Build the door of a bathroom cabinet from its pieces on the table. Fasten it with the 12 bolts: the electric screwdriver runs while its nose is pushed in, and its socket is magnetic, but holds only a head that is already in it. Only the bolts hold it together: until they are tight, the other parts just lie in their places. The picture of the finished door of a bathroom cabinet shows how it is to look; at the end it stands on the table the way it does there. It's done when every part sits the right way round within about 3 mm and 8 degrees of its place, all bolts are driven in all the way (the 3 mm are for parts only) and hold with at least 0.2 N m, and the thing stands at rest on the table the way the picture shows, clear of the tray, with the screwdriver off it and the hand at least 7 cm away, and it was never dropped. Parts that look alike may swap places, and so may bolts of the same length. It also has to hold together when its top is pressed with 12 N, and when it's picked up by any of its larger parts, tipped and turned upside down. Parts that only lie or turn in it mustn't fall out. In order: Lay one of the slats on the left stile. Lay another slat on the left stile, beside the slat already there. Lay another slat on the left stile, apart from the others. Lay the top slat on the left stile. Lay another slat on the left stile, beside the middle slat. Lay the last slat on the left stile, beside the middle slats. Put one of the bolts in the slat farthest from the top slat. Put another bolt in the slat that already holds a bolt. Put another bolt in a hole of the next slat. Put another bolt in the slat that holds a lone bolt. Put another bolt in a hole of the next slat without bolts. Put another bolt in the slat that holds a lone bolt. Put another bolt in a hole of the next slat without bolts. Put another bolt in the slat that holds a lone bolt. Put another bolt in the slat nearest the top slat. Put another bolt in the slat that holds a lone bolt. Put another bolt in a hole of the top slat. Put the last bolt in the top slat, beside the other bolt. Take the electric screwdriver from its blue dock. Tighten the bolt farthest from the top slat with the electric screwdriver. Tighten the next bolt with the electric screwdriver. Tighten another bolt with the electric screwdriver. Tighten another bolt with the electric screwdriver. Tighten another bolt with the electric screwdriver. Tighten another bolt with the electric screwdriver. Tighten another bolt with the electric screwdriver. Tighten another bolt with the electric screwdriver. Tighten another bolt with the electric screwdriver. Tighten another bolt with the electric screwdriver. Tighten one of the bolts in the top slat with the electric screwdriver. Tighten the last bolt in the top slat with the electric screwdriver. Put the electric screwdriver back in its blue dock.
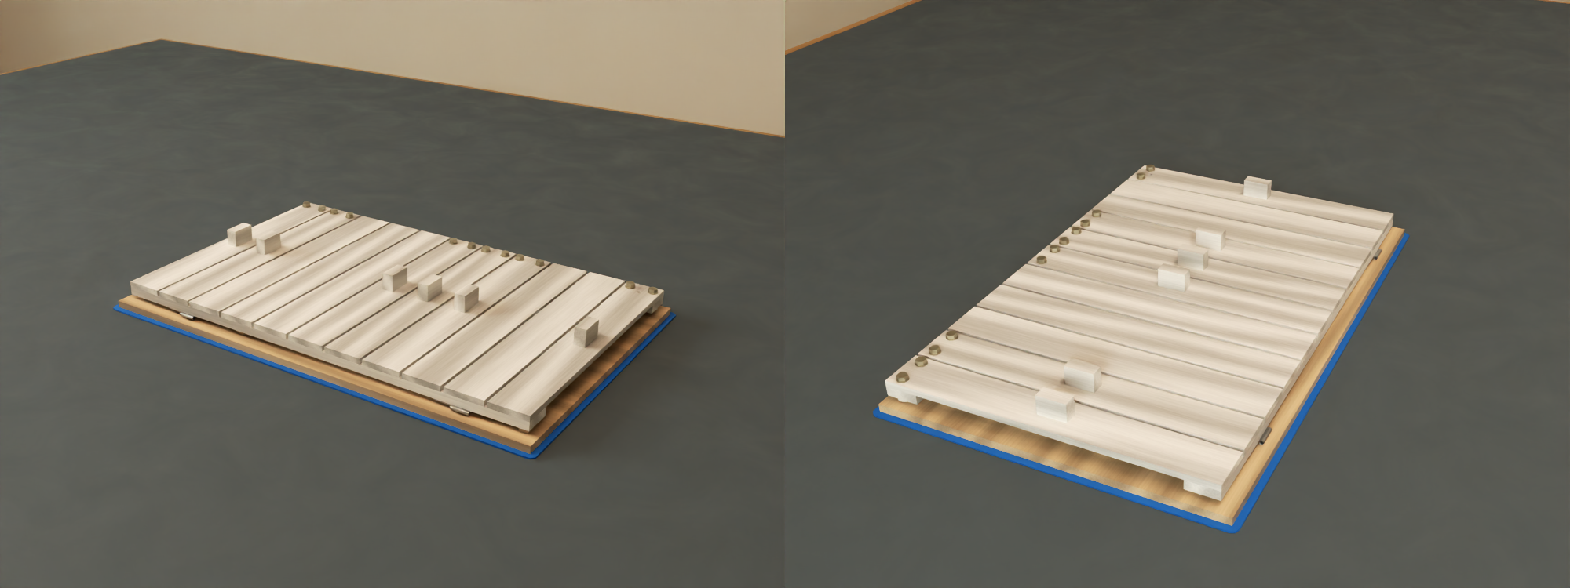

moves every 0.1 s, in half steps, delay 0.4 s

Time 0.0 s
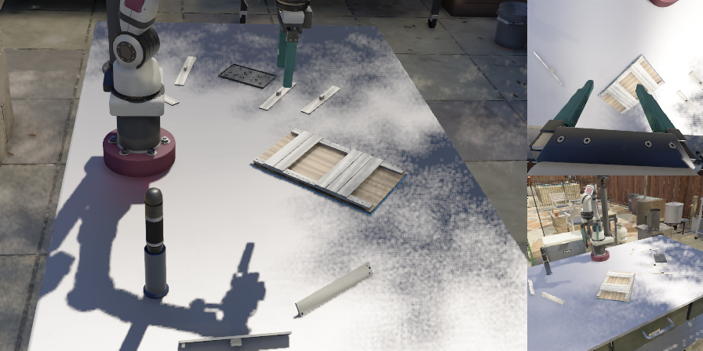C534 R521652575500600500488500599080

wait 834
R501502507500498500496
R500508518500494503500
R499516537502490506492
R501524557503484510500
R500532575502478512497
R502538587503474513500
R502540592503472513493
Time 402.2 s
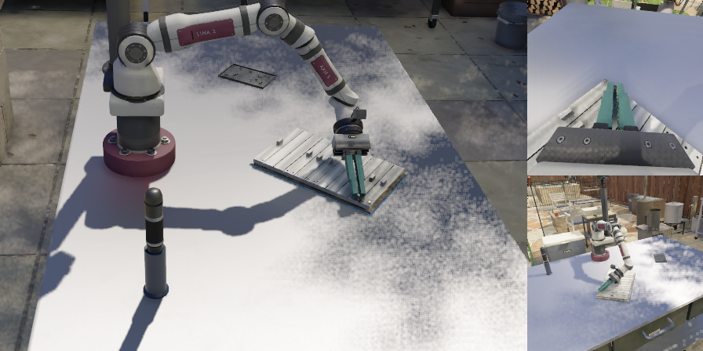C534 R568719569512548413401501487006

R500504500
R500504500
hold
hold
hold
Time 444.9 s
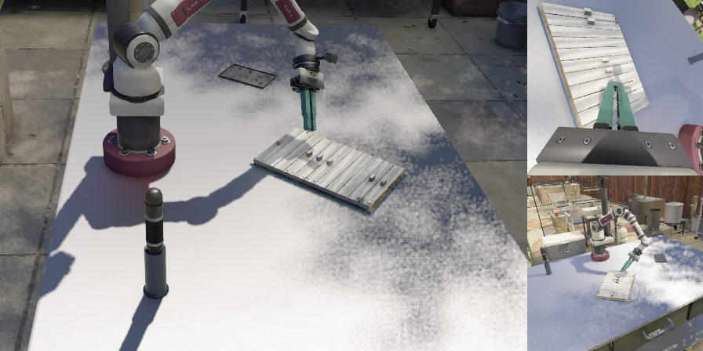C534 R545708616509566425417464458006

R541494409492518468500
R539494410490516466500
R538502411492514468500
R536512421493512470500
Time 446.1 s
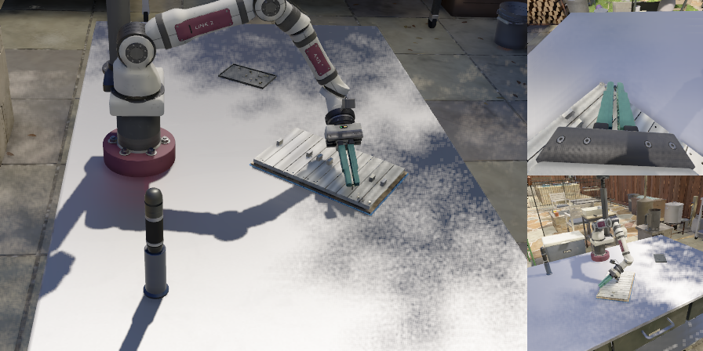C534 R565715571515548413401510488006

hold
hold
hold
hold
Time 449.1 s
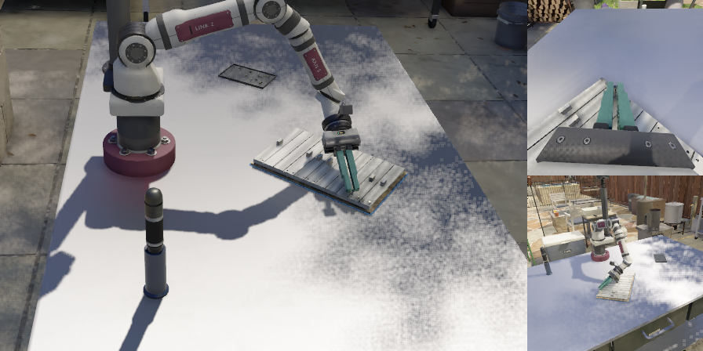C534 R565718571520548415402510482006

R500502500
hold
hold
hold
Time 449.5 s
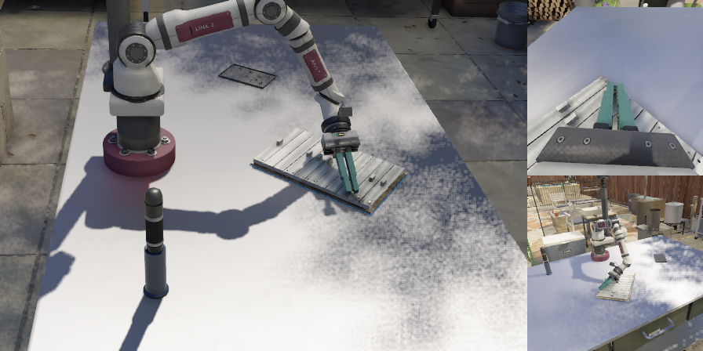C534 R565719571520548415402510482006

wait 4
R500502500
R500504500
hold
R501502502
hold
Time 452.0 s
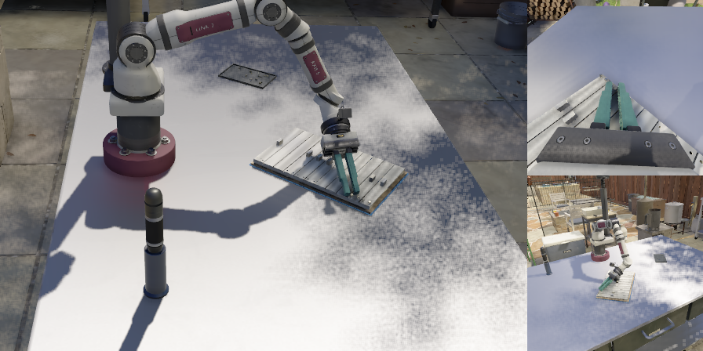C534 R565719571521548415402510482011

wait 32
R500494503
R499482506
R499466514502500499500
R493450526
R489448546504502499500
R476470572512504498500
R469490591516504497500
R464500598517504496500
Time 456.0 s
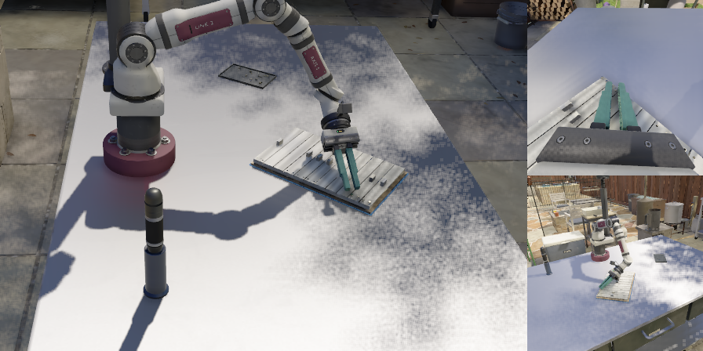C534 R565714574521549415402510482011

R463502599519506495500
R464504600520506496500
R464506600520506496500
R462506602522506495500
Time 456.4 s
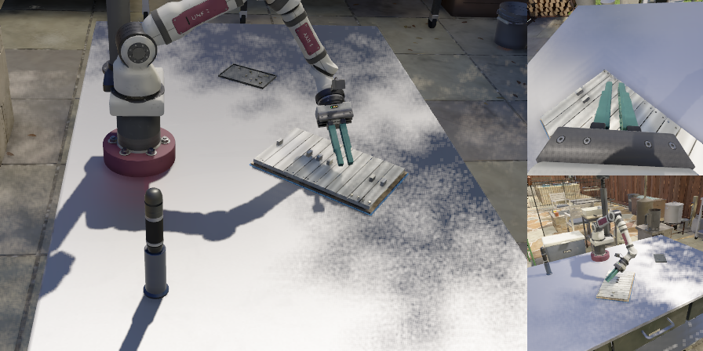C534 R560708590521555419402514484011

R461506600522506495500
R464506600523508496500
R464506600525508495500
R464506600526508497500
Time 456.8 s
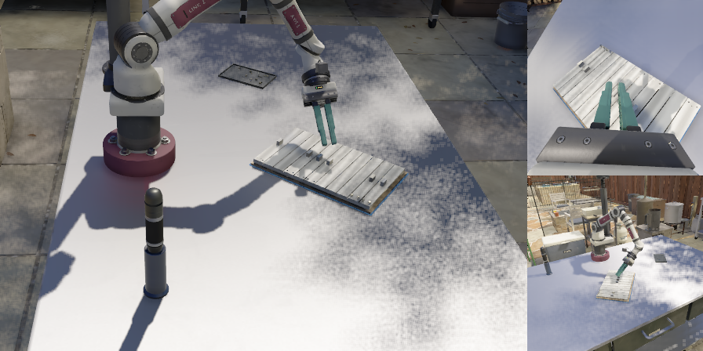C534 R551709614521566428403521490011

R464508600526508497500
R462508604526510497500
R462506604527510498500
R462504604528512500500
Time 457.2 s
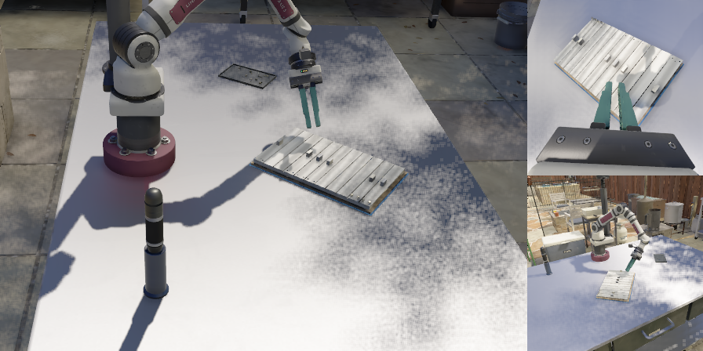C534 R544710632521575437403525498011

R464504603528512500500
R464504603528512500500
R464504603528512503500
R464504603529514504500
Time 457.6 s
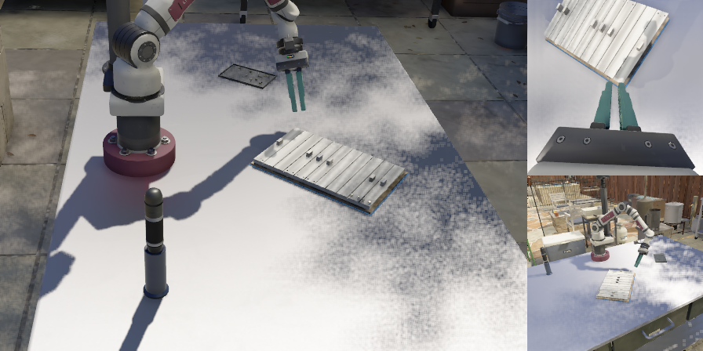C534 R536711654519585451404527509011

R464504603529514504500
R461502603529514504500
R461500603528514505500
R462500604529514507500
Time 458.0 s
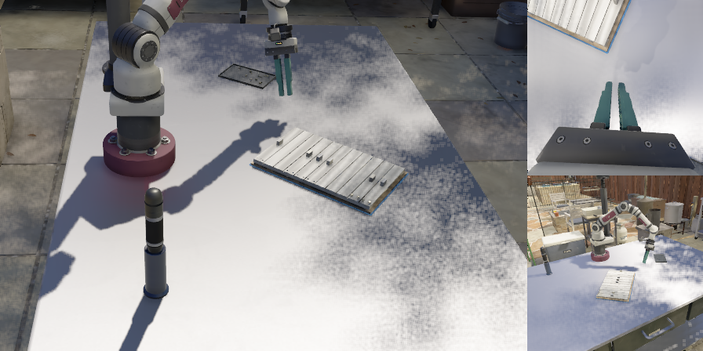C534 R528712676516593466406524522011

R462504604530514508500
R462506602529514510500
R466516588523512509500
R476534562515510508500
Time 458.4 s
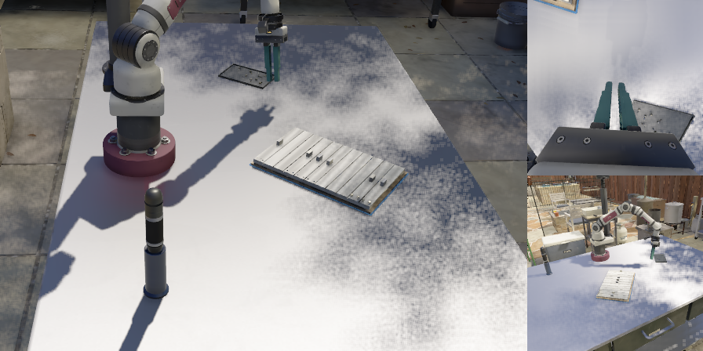C534 R519712700509599486409514538011

R487544534508506506500
R494542515504502505500
R499530506
R501516502500500500500
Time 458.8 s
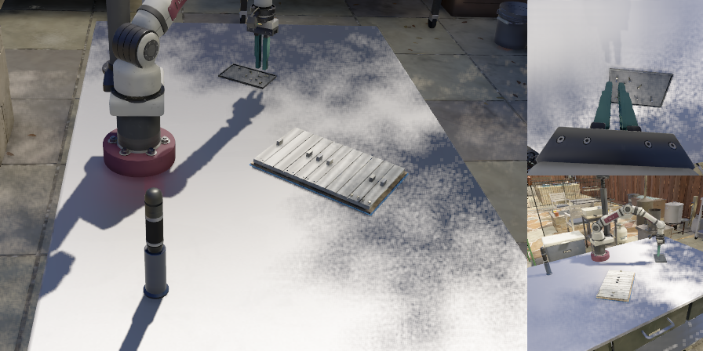C534 R512714717504600499411504546011

R500504500500500500500
hold
R500500500
hold
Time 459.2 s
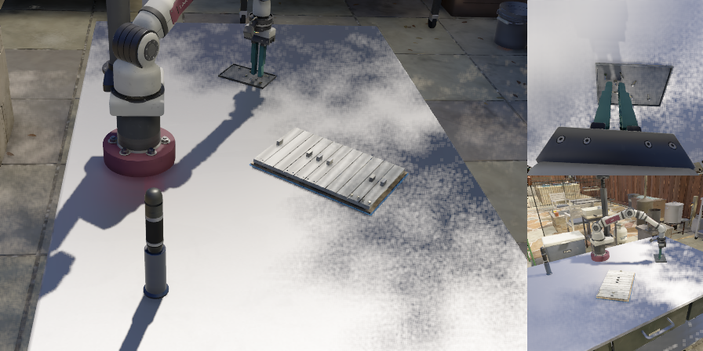C534 R511722720501600501412500548011

hold
hold
hold
hold
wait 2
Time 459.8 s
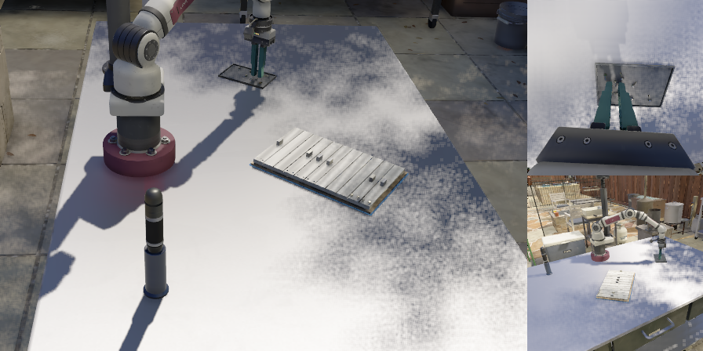C534 R511722719501600501412500548011

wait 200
R500504500
R501510502500502500500
R501512502500504500500
R500512500
R500510500
R500508500
R501506502
hold
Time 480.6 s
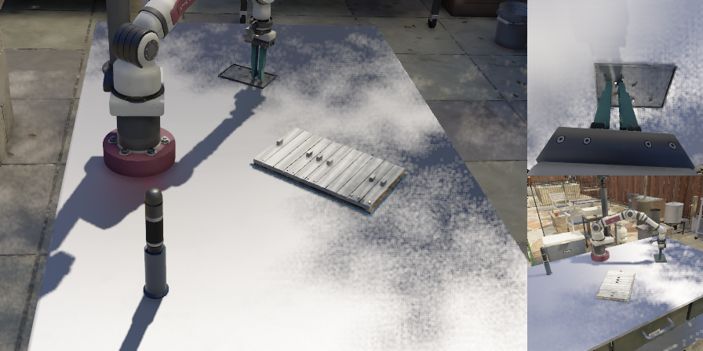C534 R511724720501600501413500549011

hold
R500502500
hold
hold
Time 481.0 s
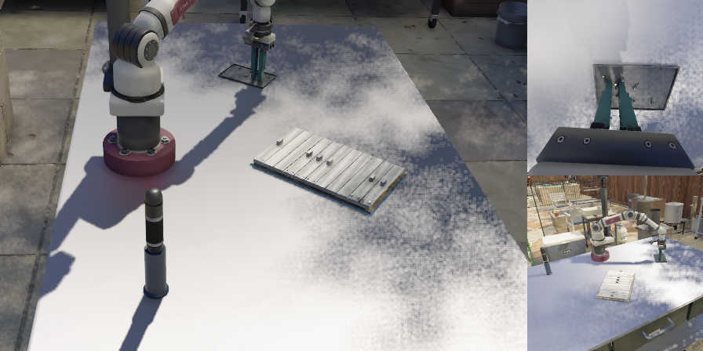C534 R511725720501600501413500549011

hold
hold
R500502500500500500489
hold
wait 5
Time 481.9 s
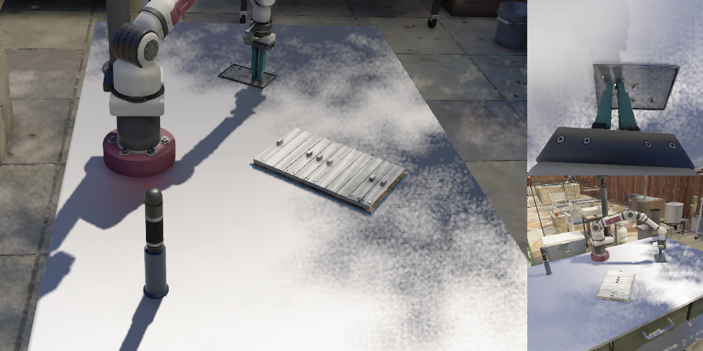C534 R511725720501600501413500549006

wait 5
R500498500
R500490500
R495482504
R487480513
R478484524498498501500
R472494529
R473504527
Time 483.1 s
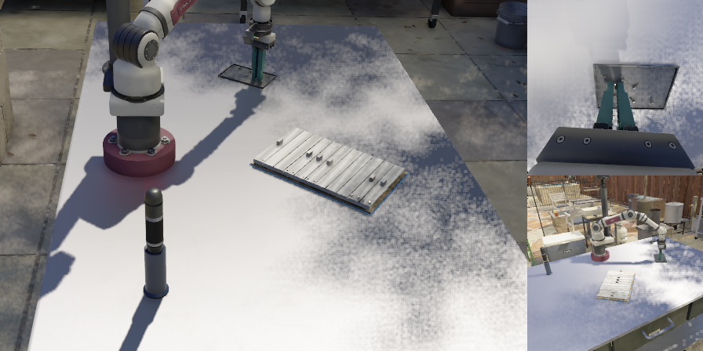C534 R511724720501600501413500549006

R484512518
R494516508503498500500
R497516503
R498514501
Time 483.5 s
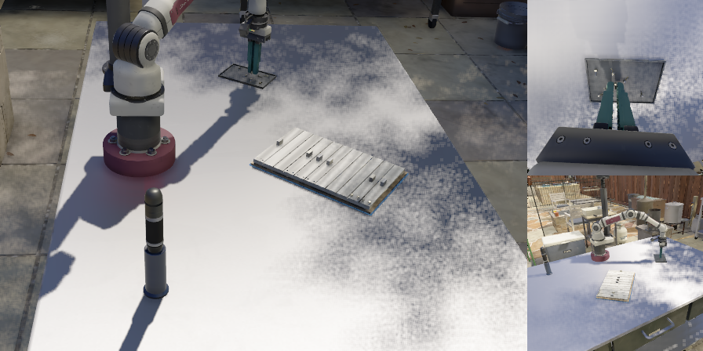C534 R506722725500600500413501549006

R500508500
hold
hold
hold
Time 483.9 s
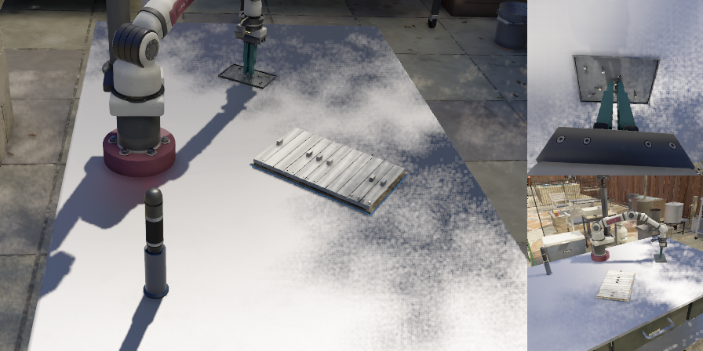C534 R504725726500600501412500548006

hold
R500500500500500500514
R500500500500500500505
hold
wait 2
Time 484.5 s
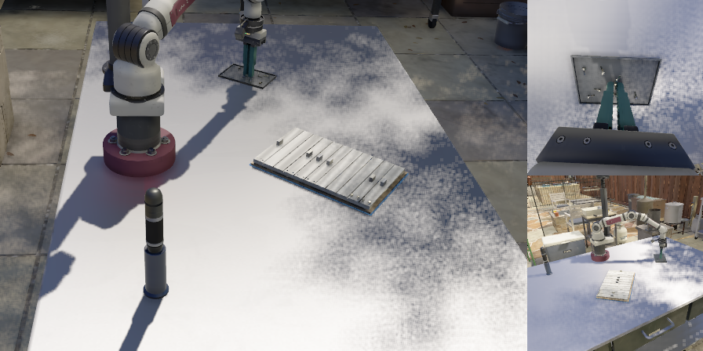C534 R504725726500600501412500548006

hold
hold
hold
hold
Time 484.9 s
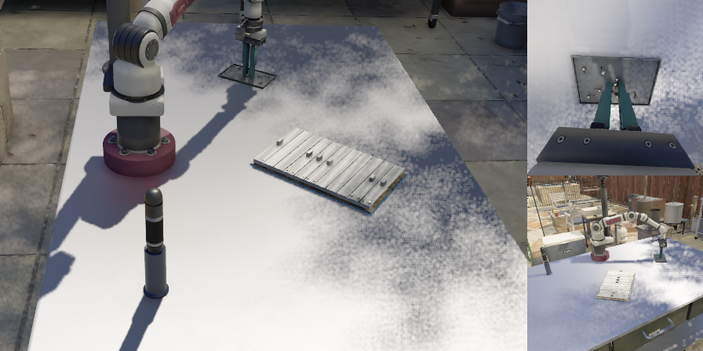C534 R504725726500600501412500548011

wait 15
R500496500500502500500
R502486499499506498500
R502476499497516497500
R504474499498532494500
R507474499498546491500
R510478499498556491500
R512484498499562490500
R510488497500564487500
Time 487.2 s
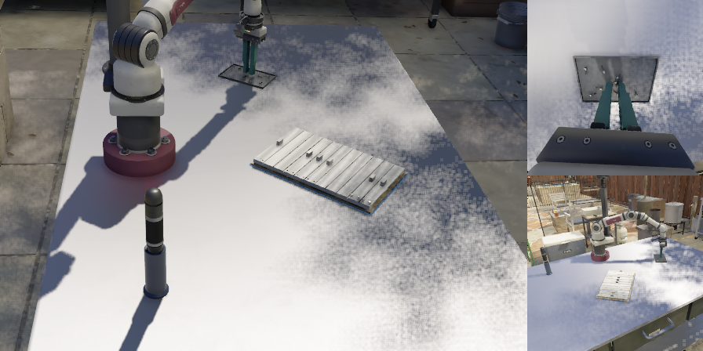C534 R505721726503600500419503559011

R509488498501564486500
R510488499501562486500
R510488499504562486500
R512490498506562485500
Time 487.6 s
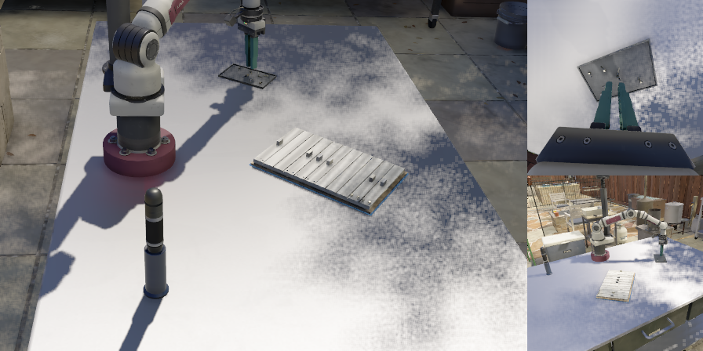C534 R507717725510599496453508588011

R510490497507562484500
R509494498507562484500
R510502499508558485500
R508520501507548486500
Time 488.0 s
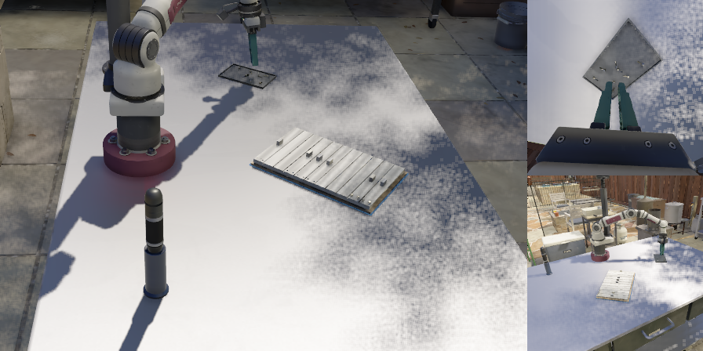C534 R509715725518598492498509600011

R506534498504536489500
R502536499501520494500
R500530500
R500516500498500501500
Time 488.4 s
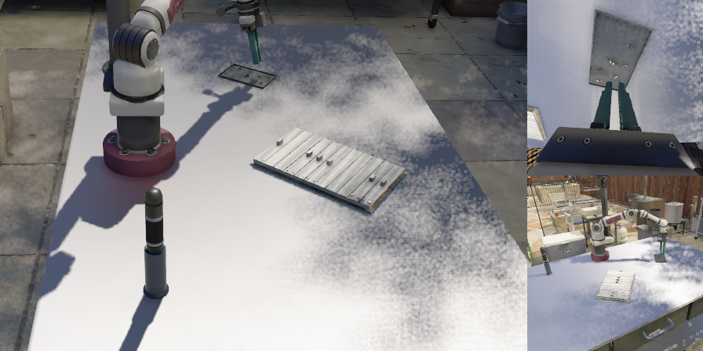C534 R511715725525596489536502593011

R500504500
hold
hold
hold
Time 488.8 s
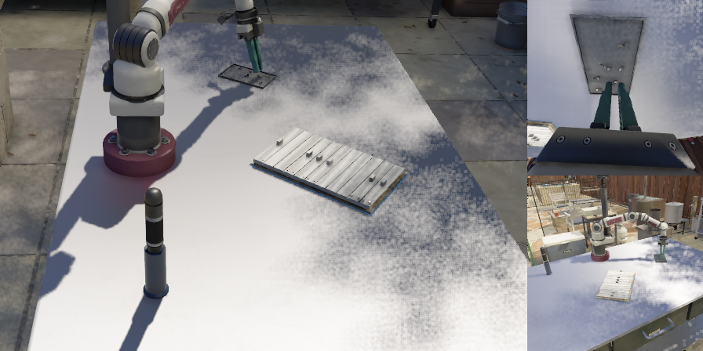C534 R511722724526595485548500588011

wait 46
R500502500
R500508500500504500500
R503512500
R503512500502502499500
R500510500
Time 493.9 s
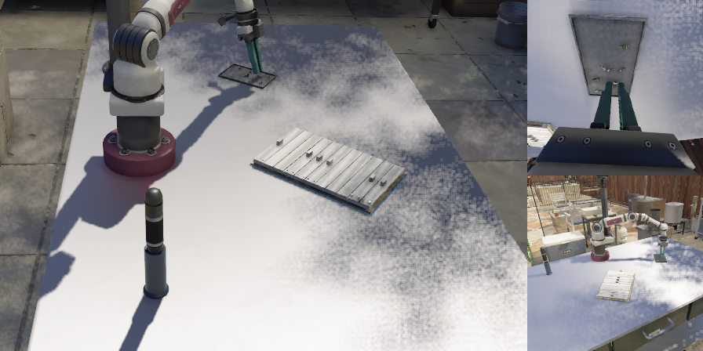C534 R511722724526595485547501588011

R500508500
hold
R500502500
hold
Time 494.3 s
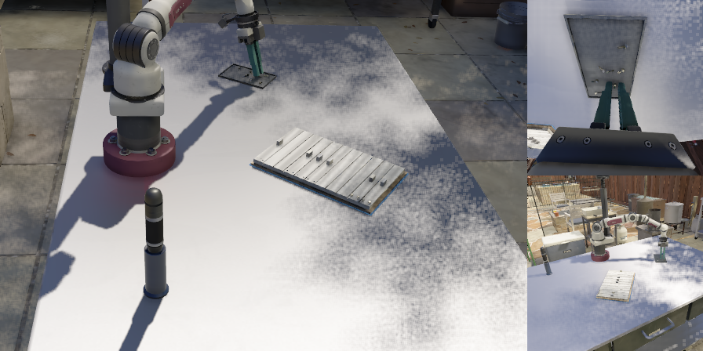C534 R511724724526595485549500587011

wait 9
R500502500500500500489
hold
hold
hold
hold
hold
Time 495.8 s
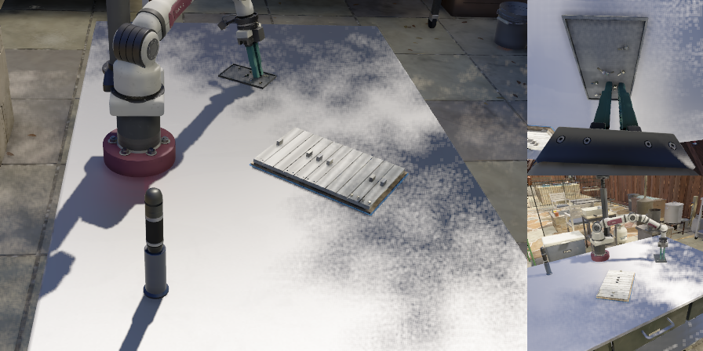C534 R511725724526595485549500587008

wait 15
R501498502
R501486502
R502468496500498500500
R506450482496492498500
R511444460489482499500
R518460428474468501500
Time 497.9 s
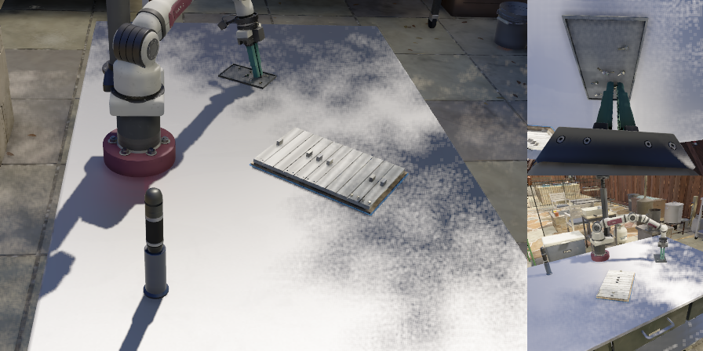C534 R511724724526595485549500587006

R523482403463458505500
R524490391457454507500
R524492389454454510500
R524494389453456513500
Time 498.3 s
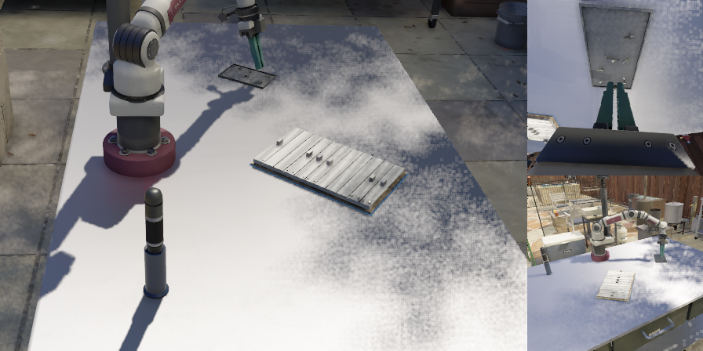C534 R514714716529594482537506593006

R523494390455456514500
R524494391456458519500
R526494390455460522500
R526494390455460524500
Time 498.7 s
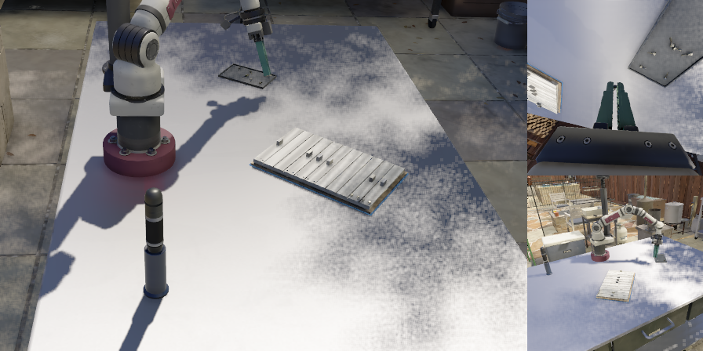C534 R519712696531589466507533594006

R526492390456462526500
R524492391459464529500
R524494391460466530500
R524494394460468533500
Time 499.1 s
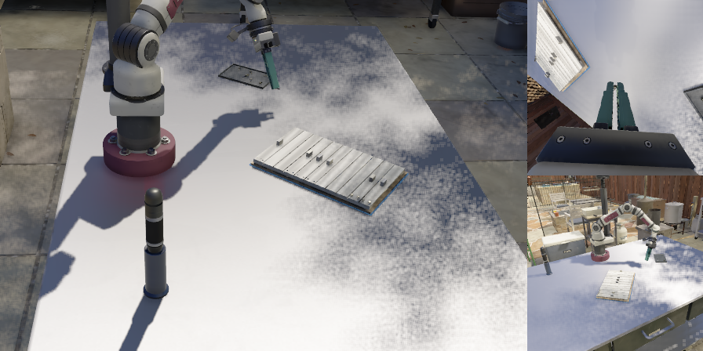C534 R524711673532581450473558577006

R524492394461470535500
R523492393465472537500
R523492393467474538500
R524492394468476540500
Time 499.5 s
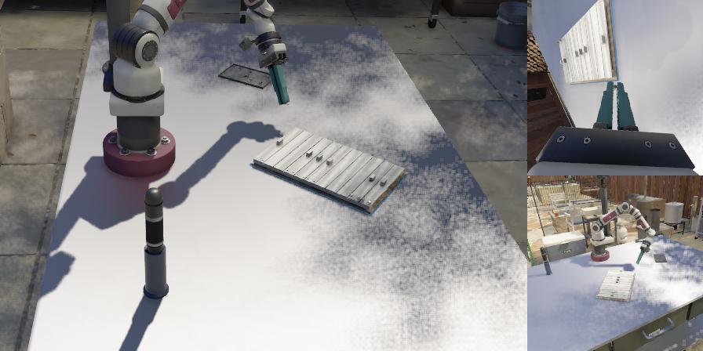C534 R530709651530571437442566548006

R522494396471478540500
R522494396474480540500
R524494394475482542500
R525492396476484540500
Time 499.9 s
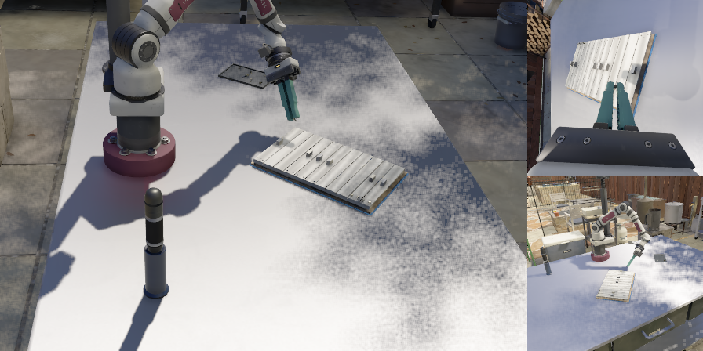C534 R535708628525562426418555519006

R525494396478484539500
R523502403481486539500
R520514415484488534500
R512532443490492522500
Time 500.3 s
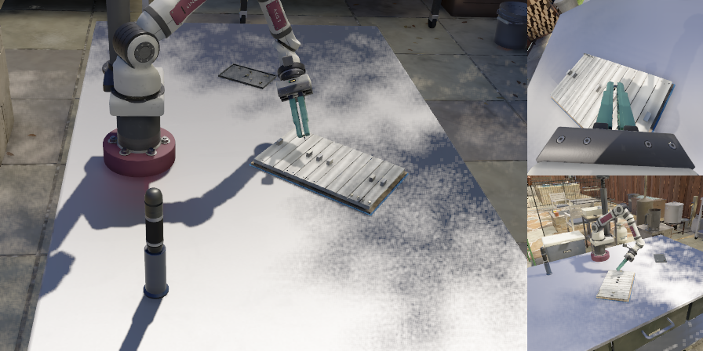C534 R540707606517555418404528499006

R506544469496496511500
R502542490498498504500
R502532499
hold
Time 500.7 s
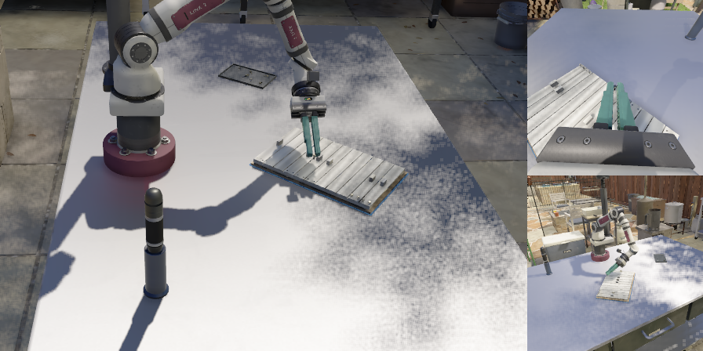C534 R544710586510548413401501489006

R500504500
hold
hold
hold
